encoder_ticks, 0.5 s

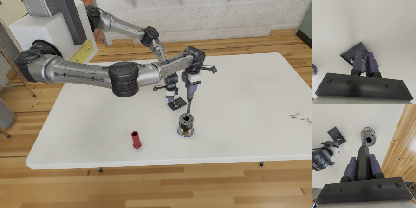R joints 89 6 -97 59 93 -83 24, 637 -6 317, 0 0 -100, 48 -88 0, 32. L joints 57 31 -93 82 63 -67 -121, 504 170 44, 0 0 -100, -3 100 0, 13. Torso joints 443. Base. Camera 669 -725 940, -20 67 -72, 97 23 -6
3057,2117,942,2715,3102,1100,2317,32,2696,2404,990,2984,2767,1282,671,13,443,0,0,2048

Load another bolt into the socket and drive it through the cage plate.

3060,2110,906,2704,3129,1123,2311,10,2686,2387,969,2947,2765,1314,649,0,440,0,0,2048
